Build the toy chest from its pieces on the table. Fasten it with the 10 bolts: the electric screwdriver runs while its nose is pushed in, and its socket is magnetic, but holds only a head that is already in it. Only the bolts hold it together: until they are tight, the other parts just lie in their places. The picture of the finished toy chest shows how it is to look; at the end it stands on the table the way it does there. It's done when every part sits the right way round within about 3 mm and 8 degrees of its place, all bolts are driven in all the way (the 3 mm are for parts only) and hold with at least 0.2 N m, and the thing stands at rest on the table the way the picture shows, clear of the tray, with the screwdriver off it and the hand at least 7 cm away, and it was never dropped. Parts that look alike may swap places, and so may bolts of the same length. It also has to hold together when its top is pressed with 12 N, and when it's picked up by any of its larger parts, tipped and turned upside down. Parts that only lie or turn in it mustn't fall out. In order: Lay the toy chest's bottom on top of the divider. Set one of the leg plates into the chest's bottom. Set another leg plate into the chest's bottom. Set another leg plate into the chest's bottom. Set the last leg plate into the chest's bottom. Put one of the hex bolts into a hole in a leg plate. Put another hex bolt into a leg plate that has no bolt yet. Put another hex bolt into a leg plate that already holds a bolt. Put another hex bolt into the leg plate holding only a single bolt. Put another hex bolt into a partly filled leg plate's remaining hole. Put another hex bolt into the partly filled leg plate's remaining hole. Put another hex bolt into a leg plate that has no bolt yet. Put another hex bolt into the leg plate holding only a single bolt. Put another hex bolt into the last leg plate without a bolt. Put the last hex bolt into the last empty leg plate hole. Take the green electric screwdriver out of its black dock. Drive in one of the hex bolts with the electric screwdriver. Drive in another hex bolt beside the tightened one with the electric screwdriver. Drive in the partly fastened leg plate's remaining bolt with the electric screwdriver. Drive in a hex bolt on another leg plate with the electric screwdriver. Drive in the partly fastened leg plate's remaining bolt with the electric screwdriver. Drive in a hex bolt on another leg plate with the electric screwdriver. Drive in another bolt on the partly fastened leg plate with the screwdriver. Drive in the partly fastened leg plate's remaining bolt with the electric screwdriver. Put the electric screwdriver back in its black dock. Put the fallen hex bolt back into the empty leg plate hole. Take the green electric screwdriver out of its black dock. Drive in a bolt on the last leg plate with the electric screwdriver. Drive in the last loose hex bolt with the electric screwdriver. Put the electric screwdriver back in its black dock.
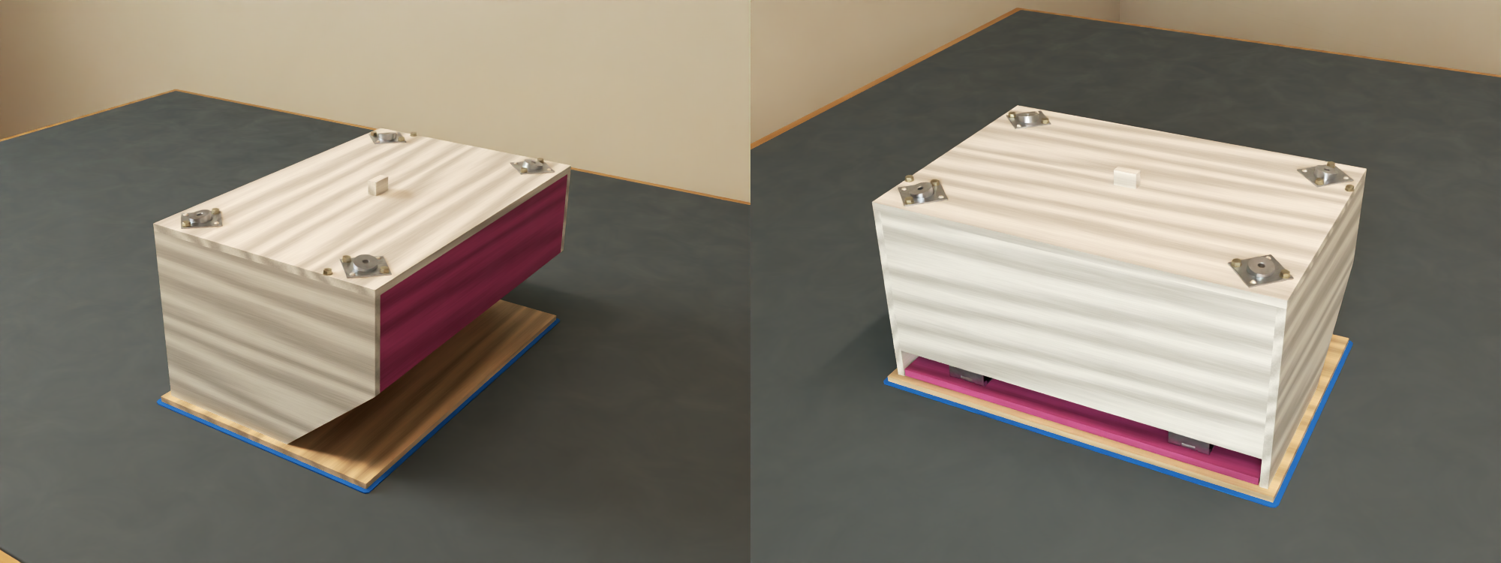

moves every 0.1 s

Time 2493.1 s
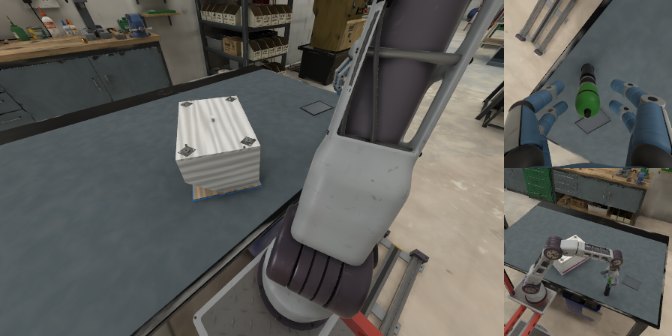C546 R584560399500600500400500507067t519458647i518541647m482541647r482459647e545478315

R501526500t500520497i500472494m500472494r500528494
R500523501t500528493i500463488m500463488r500537488
R500516500t500496501i500508502m500508502r500492502
R500511501m500521505
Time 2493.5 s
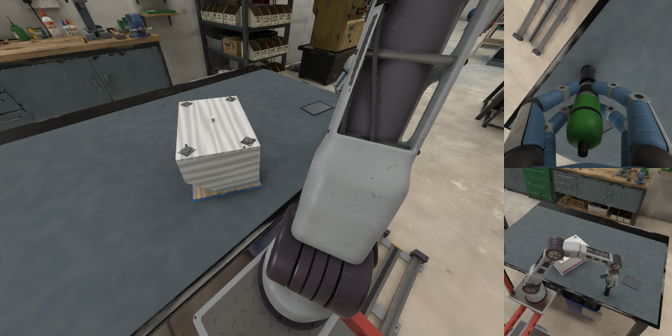C546 R584568399500600500400500507018t519480643i518514641m482514641r482484642e546479317

R501508500i500527506m500527506r500475505
Ri500511501m500510501r500490501
R500500500i500502500m500502500r500498500
Rm500498500
hold
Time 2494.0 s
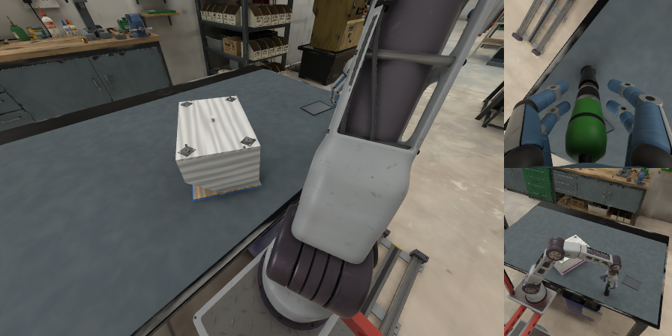C546 R584571399500600500400500507056t519464647i518537647m482536647r482463647e546480318

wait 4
Ri500499500r500501500
R500501500
R500502500t500501500m500499500
R500504500i500499500r500501500
R500505501
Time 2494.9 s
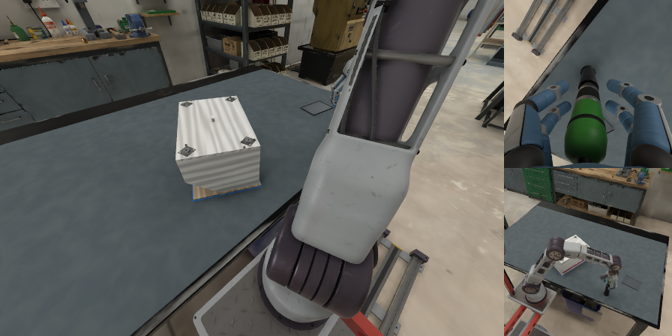C546 R585571399500600500400500507055t519465647i518536647m482536647r482464647e546480318

R500506501t500503499i500496499m500496499r500504499
R500506500t500501500i500499500m500499500r500501500
R500505499
R500500500r500500501
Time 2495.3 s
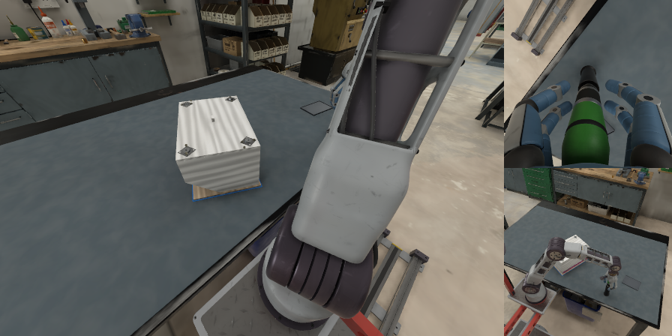C546 R585573399500600500400500507052t519466647i518534647m482534647r482466647e546480318

Rr500501500
R500500500i500499500m500499500r500501500
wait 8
Rt500504500i500496500m500496500r500504500
Rt500505500i500495500m500495500r500505500
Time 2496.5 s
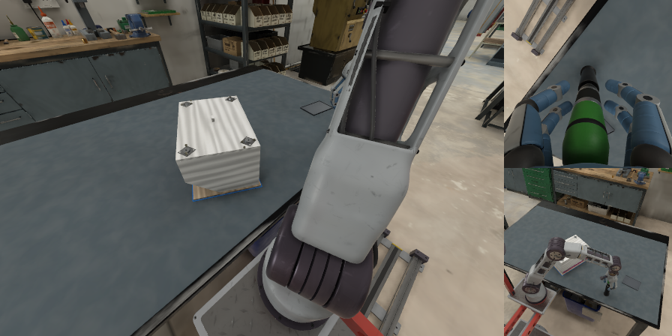C546 R585573399500600500400500507051t519467647i518533647m482533647r482467647e546480318

Rt500505500i500495500m500495500r500505500
Rt500505500i500495500m500494500r500506500
Rt500505500i500494500m500494500r500506500
Rt500505500i500494500m500494500r500506500
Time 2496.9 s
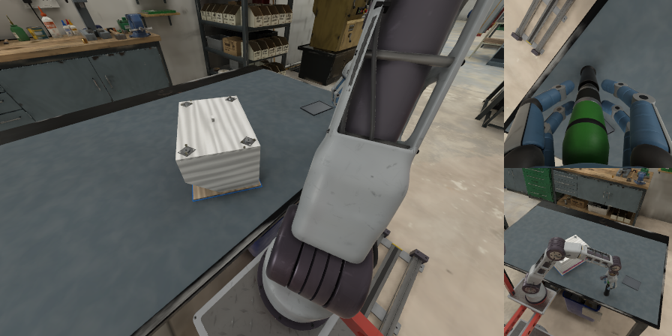C546 R585573399500600500400500507037t519473647i518527647m482526647r482474647e546480318

Rt500505500i500494500m500494500r500506500
Rt500505500i500494500m500494500r500506500
Rt500505500i500494500m500494500r500506500
Rt500505500i500494500m500494500r500506500
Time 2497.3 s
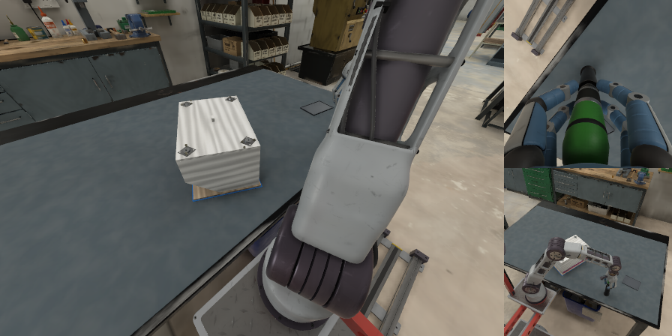C546 R585573399500600500400500507024t519480647i518520647m482519647r482481647e546480318

Rt500505500i500494500m500494500r500506500
Rt500505500i500494500m500494500r500506500
Rt500505500i500499500m500494500r500506500
Rt500505498i500491497m500491497r500509497
Rt500517492i500473487m500475487r500525487
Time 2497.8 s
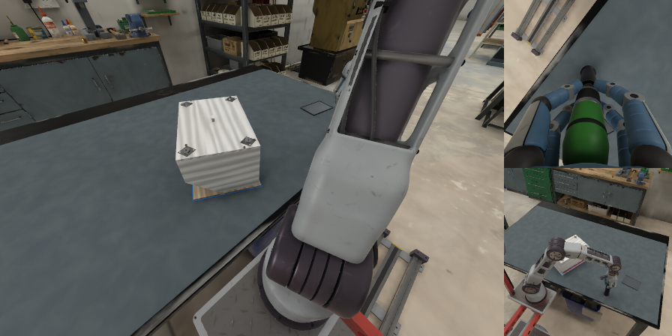C546 R585572399500600500400500507015t519485647i518517648m482514648r482486648e546480318

Rt500527484i500459474m500461474r500538474
Rt499529482i500456470m500458470r500541471
Rm500460472r500539472
Ri500458471
hold
Rt499527484
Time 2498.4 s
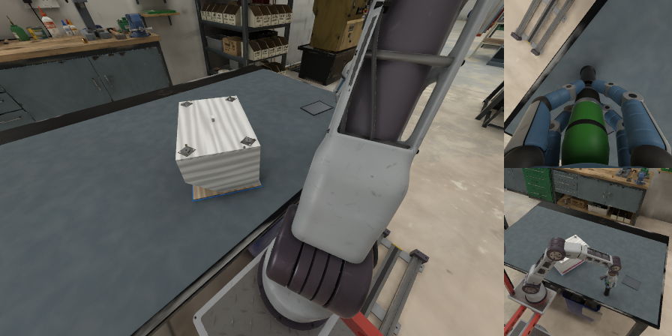C546 R584573399499600500400499507009t520489645i518513646m482510646r482490645e546480318

hold
hold
Rt498526484
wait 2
R500498500
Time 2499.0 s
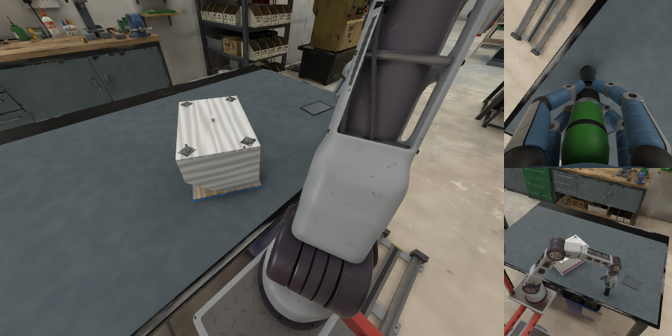C546 R584573399499600500400499507008t520489645i518513646m482510645r482490645e546480318

R500493500e500493499
R500485500e500485499
R501478499e500478499
R500472500m501462473e501473499
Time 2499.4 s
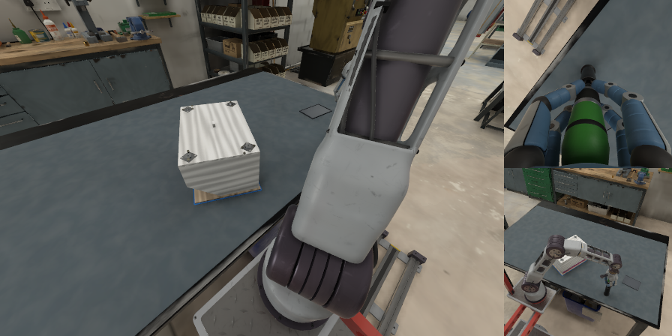C546 R591569403500600500400500506008t520489645i518513646m482510645r482490645e553478321

R500467499i501458471m501462473e501469499
R500464500i501458471m501462473r501539473e502464499
R501464499i501458471m501462473r501539473e503461499
R501464500i501458471m501462473r501539473e505458500
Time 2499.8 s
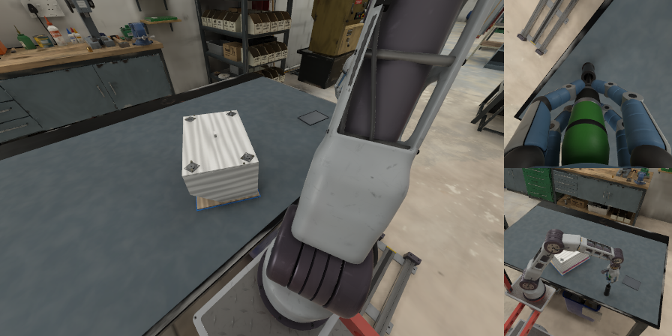C546 R586570398500600500400500508008t520489645i518513646m482510645r482490645e547482317

R500465500i501458471m501462473r501539473e506456501
R500468500i501458470m501462473r501539473e507456502
R500473501i501458470m501462473r501539473e507458503
R499479501i501458470m501462473r501539473e508462504
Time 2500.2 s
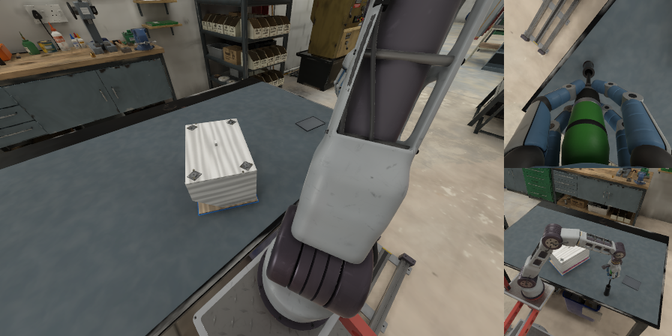C546 R584567405500600501400500506008t520489645i518513646m482510645r482490645e546482322

R499487501i501458470m501462473r501539473e507469504
R499494501i501458470m501462473r501539473e506478504
Ri501458470m501462473r501539473
Ri501458470m501462473r501539473
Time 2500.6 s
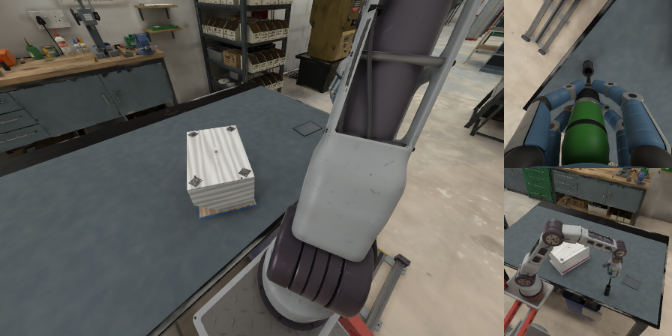C546 R583574407500600500400500507008t520489645i518513646m482510645r482490645e547483324

Ri501458470m501462473r501539473
Ri501458470m501462473r501538473
Ri501458470m501462473r501538473
Ri501458470m501462473r501539473
Ri501458470m501462473r501539473
Ri501458470m501462473r501539473
Rt497526484i501458470m501462473r501538473
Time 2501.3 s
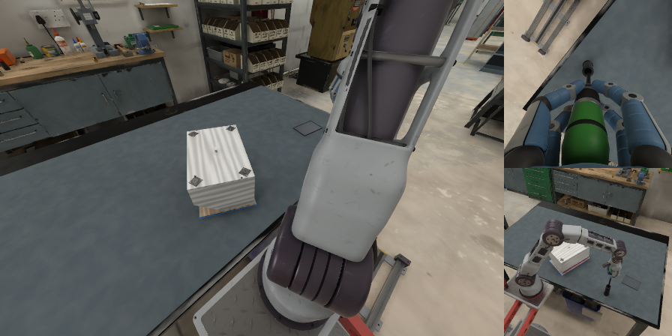C546 R583574407500600500400500507008t520489645i518513646m482510645r482490645e547483324

Ri501458470m502462473r502538473
Ri502458470m502462473r502538473
Ri502458470m502462473r502538473
Ri502458470m502462473r502538473
Ri502458470m502462473r502538473
Ri502458470m502462473r502538473
Ri502458470m502462473r502538473
Ri502458470m502462473r502538473
Ri502458470m502462473r502538473
Ri502458470m502462473r502538473
Ri502458470m502462473r502538473
Ri502458470m502462473r502538473
Ri502458470m502462473r502538473
Ri502458470m502462473r502538473
Ri502458470m502462473r502538473
Ri502458470m502462473r502538473
Ri502458470m502462473r502538473
Ri502458470m502462473r502538473
Ri502458470m502462473r502538473
Ri502458470m502462473r502538473
Ri502458470m502462473r502538473
Ri502458469m502462473r502538473
Ri502458469m502462473r502538473
Ri502458470m502462473r502538474
Ri502458470m502462473r502538473
Ri502458470m502462473r502538473
Ri502458470m502462473r502538473
Ri502458470m502462473r502538474
Ri502458469m502462473r502538473
Ri502458469m502462473r502538473
Ri502458469m502462473r502538473
Ri502458470m502462473r502538474
Ri502458470m502462473r502538474
Ri502458469m502462473r502538473
Ri502458469m503462473r503538473
Ri502458469m503462473r503538473
Ri502458469m503462473r503538473
Ri502458469m503462473r503538473
Ri503458469m503462473r503538473
Ri503458469m503462473r503538473
Ri503458469m503462473r503538473
Ri503458469m503462473r503538473
Ri503458469m503462473r503538473
Ri503458469m503462473r503538473
Ri503458469m503462473r503538473
Ri503458469m503462473r503538473
Ri503458469m503462473r503538473
Ri503458469m503462473r503538473
Ri503458469m503462473r503538473
Ri503458469m503462473r503538473
Ri503458469m503462473r503538473
Ri503458469m503462473r503538473
Ri503458469m503462473r503538473
Rt497526485i503458469m503462473r503538474
Ri503458469m503462473r503538474
Ri503458469m503462473r503538474
Ri503458469m503462473r503538474
Ri503458469m503462473r503538474
Ri503458469m503462473r503538474
Ri503458469m503462473r503538474
Ri503458469m503462473r503538474
Ri503458469m503462473r503538474
Ri503458469m503462473r503538474
Ri503458469m503462473r503538474
Ri503458469m503462473r503538474
Ri503458469m503462473r503538474
Ri503458469m503462473r503538474
Ri503458469m503462473r503538474
Ri503458469m503462473r503538474
Ri503458469m503462473r503538474
Ri503458469m503462473r503538474
Ri503458469m503462473r503538474
Ri503458469m503462473r503538474
Ri503458469m503462473r504538474
Ri503458469m503462473r504538474
Ri503458469m504462473r504538474
Ri503458469m504462473r504538474
Ri503458469m504462473r504538474
Ri503458469m504462473r504538474
Ri503458469m504462473r504538474
Ri503458469m504462473r504538474
Ri503458469m504462473r504538474
Ri503458469m504462473r504538474
Ri503458469m504462473r504538474
Ri503458469m504462473r504538474
Ri504458469m504462473r504538474
Ri504458469m504462473r504538474
R500498500i504458469m504462473r504538474
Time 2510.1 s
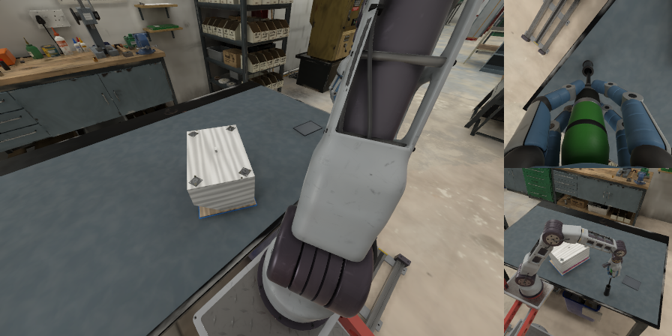C546 R583574407500600500400500507008t519488645i518513646m482510645r482490645e547483324

R498496499i504458469m504462473r504538474
R495493497i504458469m504462473r504538474
R488490494i504458469m504462473r504538474
R480487490i504458469m504462473r504538474
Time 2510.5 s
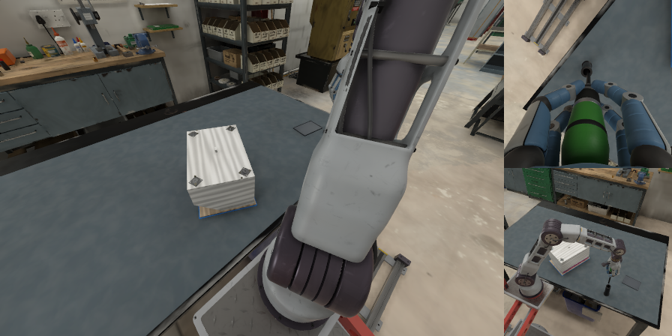C546 R581571405500600500400500507008t519488645i518513646m482510645r482490645e546481322

R470485485i504458469m504462473r504538474
R463484482i504458469m504462473r504538474
R459486480i504458469m504462473r504538474
R457489479i504458469m504462473r504538474
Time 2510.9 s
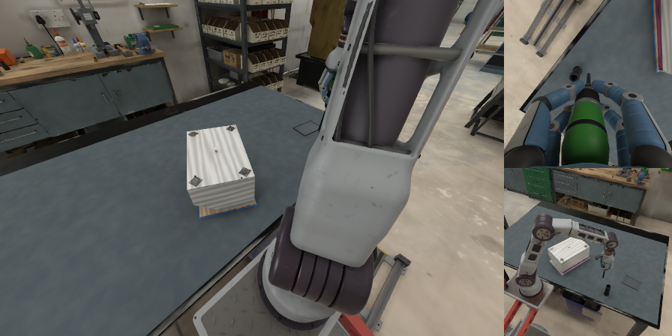C546 R567566399500600500400500507008t519488645i518513646m482510645r482490645e538476313

R457490479499500500500i504458469m504462473r504538474
R457491478i504458469m504462473r504538474
R457492478i504458469m504462473r504538474
R457492477500500500500i504458469m504462473r504538474
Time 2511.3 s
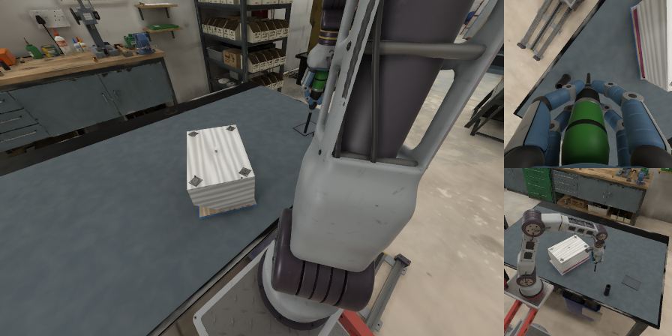C546 R550563390500600500400500507008t519488645i518513646m482510645r482490645e531472302

R457493478i504458469m504462473r504538474
R457493477t497526484i504458469m504462473r504538474
R458495478i504458469m504462473r504538474
R458495478i504458469m504462473r504538474
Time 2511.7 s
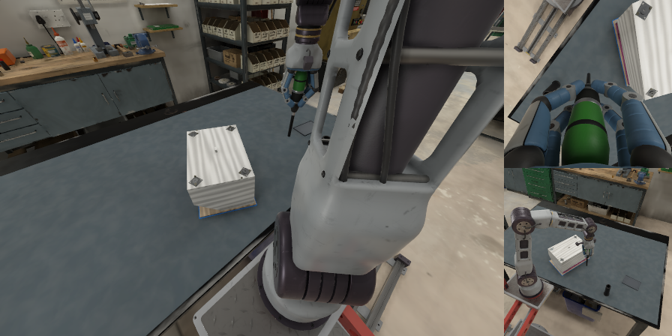C546 R533561381501600500400501507008t519488645i518512646m482510645r482490645e526469291

R458495479499500500500i504458469m504462473r504538474
R457495478i504458469m504462473r504538474
R457496478i504458469m504462473r504538474
R457496478i504458469m504462473r504538474
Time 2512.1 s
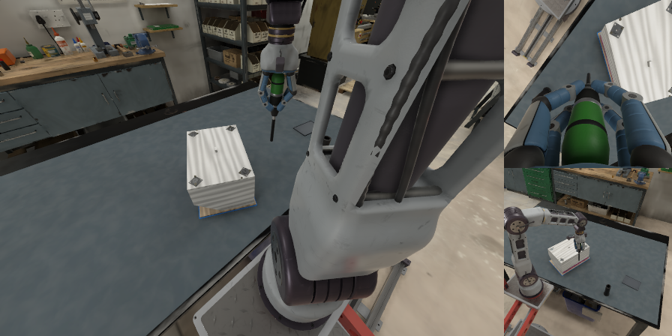C546 R515559372501600499400501507008t519488645i518512646m482510645r482490645e524468283

R455496478i504458469m504462473r504538474
R455497478i504458469m504462473r504538474
R455498478i504458469m504463473r504538474
R456499478i504458469m504463473r504538474
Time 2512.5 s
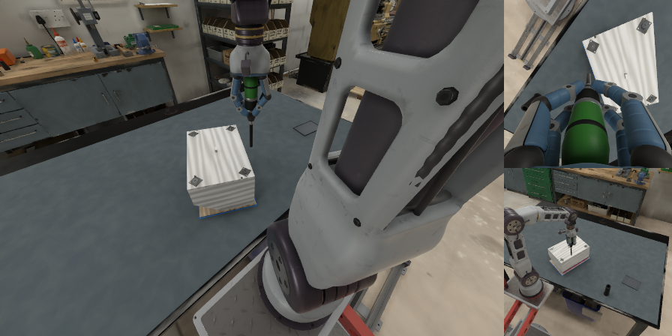C546 R497558363501600499400501507008t519488645i518512646m482510645r482490645e524468278

R456498479i504459469m504463473r504538474
R456498480i504459469m504463473r504538474
R456501480499500500500i504459469m504463473r504538474
R456503479i504459469m504463473r504538474
